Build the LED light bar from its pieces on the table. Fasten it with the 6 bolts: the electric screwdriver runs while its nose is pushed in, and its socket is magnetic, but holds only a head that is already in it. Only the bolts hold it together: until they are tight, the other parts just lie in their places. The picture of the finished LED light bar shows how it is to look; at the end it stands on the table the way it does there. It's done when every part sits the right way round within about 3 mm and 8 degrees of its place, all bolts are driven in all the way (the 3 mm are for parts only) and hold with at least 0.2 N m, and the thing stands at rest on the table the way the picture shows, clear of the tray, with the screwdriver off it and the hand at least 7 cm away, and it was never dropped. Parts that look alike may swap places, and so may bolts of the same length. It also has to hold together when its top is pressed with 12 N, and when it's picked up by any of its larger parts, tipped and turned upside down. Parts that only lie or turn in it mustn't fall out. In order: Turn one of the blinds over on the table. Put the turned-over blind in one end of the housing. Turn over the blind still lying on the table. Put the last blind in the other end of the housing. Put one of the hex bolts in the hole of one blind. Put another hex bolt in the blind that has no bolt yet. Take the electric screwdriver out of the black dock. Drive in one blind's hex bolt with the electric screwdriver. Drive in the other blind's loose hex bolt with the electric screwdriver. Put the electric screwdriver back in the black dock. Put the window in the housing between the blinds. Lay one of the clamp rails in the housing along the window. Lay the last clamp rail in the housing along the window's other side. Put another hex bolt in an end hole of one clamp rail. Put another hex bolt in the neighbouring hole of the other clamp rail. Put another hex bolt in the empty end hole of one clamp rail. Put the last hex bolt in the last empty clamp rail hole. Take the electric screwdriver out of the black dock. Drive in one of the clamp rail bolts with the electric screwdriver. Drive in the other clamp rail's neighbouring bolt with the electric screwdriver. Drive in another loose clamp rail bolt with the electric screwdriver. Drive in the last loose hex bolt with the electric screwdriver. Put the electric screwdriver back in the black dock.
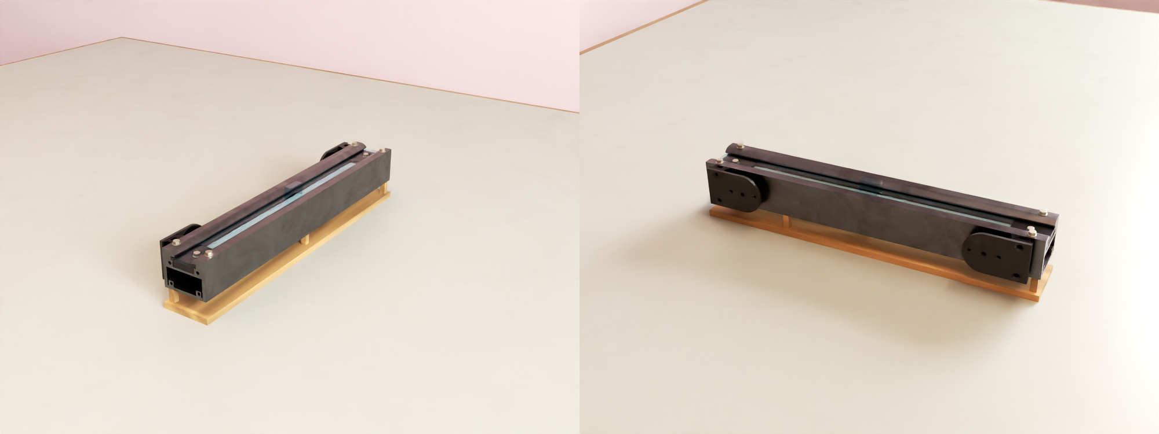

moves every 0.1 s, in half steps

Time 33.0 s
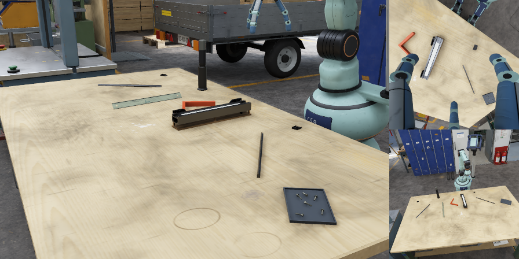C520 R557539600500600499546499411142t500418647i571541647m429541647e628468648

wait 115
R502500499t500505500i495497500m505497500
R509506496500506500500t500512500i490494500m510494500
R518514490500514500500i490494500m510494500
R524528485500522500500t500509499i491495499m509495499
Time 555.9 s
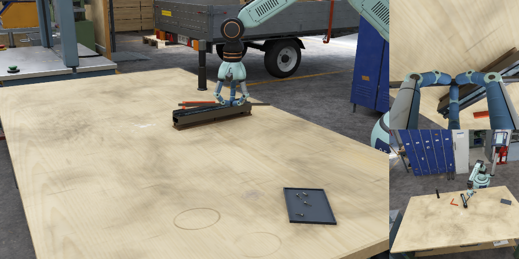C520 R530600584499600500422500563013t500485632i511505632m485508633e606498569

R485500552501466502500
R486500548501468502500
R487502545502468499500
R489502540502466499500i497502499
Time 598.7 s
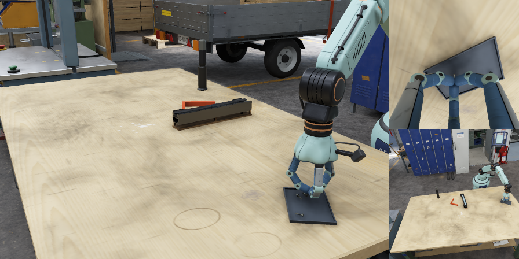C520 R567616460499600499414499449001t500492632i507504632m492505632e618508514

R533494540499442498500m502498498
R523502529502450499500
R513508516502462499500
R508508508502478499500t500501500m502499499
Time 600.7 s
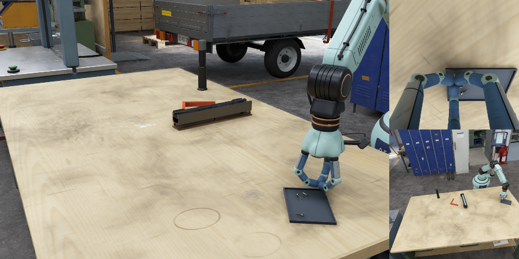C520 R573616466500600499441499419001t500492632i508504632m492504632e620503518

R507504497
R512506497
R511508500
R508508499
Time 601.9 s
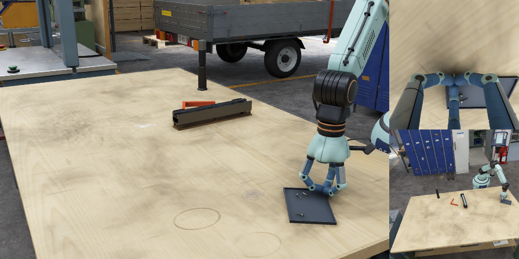C520 R576620466499600499441498419001t500492632i508504632m492504631e621503517

hold
hold
Rm500500501
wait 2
Ri499499499
Rt500501500
Rt500499500i501501500m499501500
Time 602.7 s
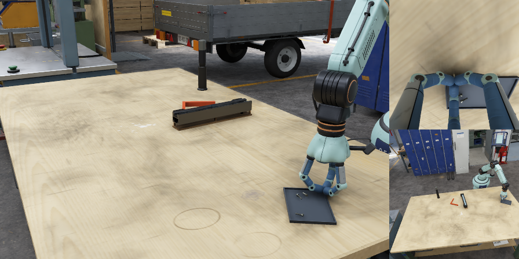C520 R576620466499600499441498419001t500492632i508504632m492504632e621503517

Rt500497500i503502500m497502500
hold
Rm498501500
Rt500498500
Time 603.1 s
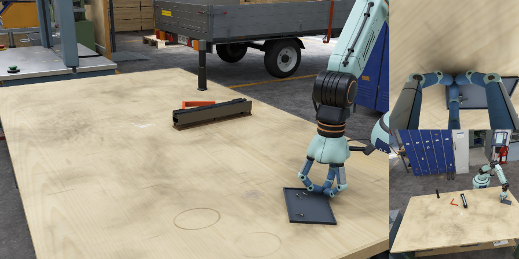C520 R576620466499600499441499419008t500489632i511506632m489506632e621503517

R504500500
R506500499
R504500500
hold
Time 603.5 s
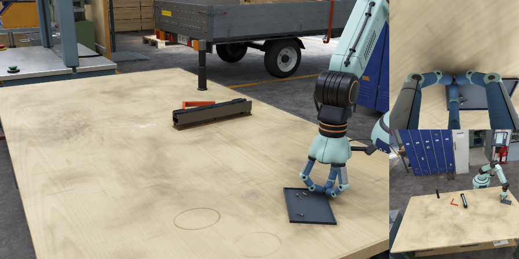C520 R577620466499600499441499419009t500488632i511506632m489506632e621503517

R497500499
hold
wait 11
R501500502
hold
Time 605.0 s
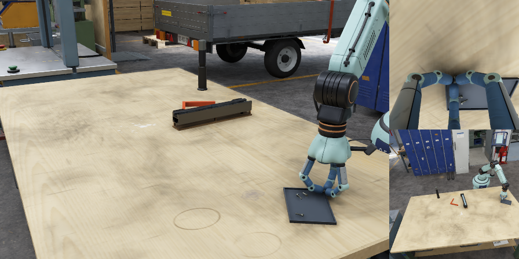C520 R577620466499600499441499419009t500488632i511506632m489506632e621503517

hold
hold
hold
hold
hold
R499498498
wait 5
Rt500505500i496498500m504498500
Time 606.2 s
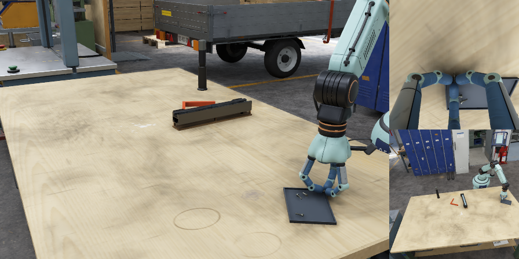C520 R576620466499600499441499419008t500488632i511506632m489506632e621503517

hold
Ri496498500
Rt500504500i496498500m504498500
Rt500501499i498499498m502499498
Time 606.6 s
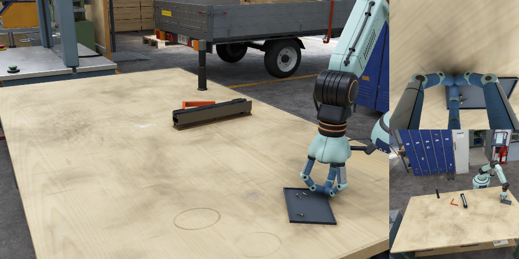C520 R576620466499600499441499419001t500492633i508504633m492505633e621503517

Ri498499498
Rm503498497
hold
hold
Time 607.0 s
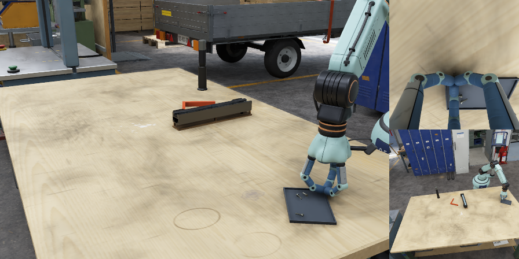C520 R576620466499600499441499419001t500492632i507504632m492504633e621503517

hold
R500496500t500502499i497499498
R500492500m504498497
R500490500
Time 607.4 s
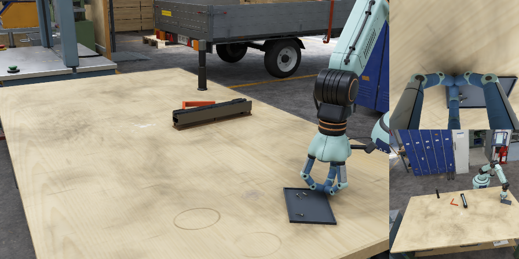C520 R576619466499600499441499419001t500492632i507504632m492504633e621502517

R500488500500498500500
R498488501500484504500
R496488502501466508500
R494492502499448513500
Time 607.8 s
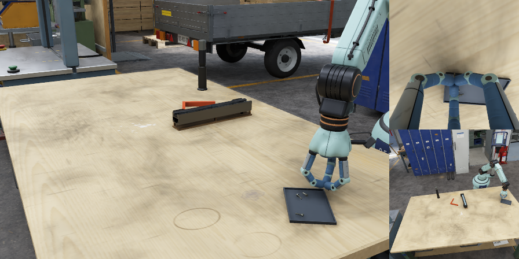C520 R576616466496600499452497412001t500492632i507504632m492504633e623500518

R493498505496434517500
R490500507495430518500t500501499
R490502507493430518500
R492504506493446514500
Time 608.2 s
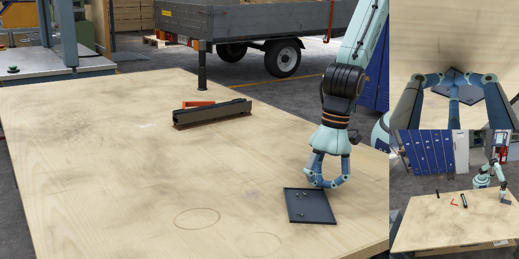C520 R574616467485598489507490401001t500492632i507504632m492504633e625496521

R494508502497468508500
R496508502499486503500
R500508500
R503506501i498499499
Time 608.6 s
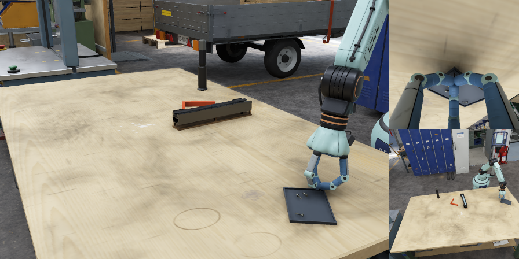C520 R573618467484598486517489402001t500492632i507504632m492504633e624496522

R505504502
R506500504501500497500
R506496504504500494500
R504496505509500490500
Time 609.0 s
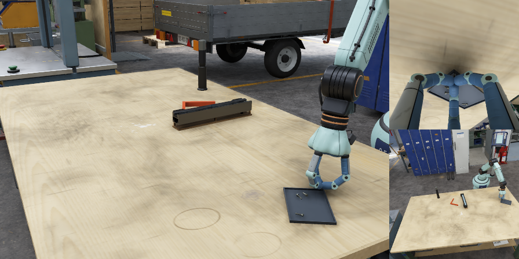C520 R574618468487598488517490402001t500492632i507504632m492504632e624496522

R504498505512500486500m504498496
R504498505512500486500
R503498503512500486500
R503498503510500489500m503499498
